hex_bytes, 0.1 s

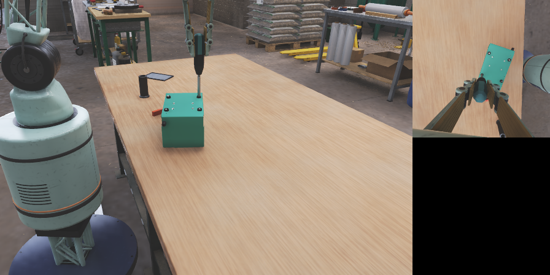R -23 238 1110, 1 100 4, -98 2 -21, 33. Base. Camera 538, 0 46 89, 100 0 0

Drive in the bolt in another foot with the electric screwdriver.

800800800800800800E29800800800
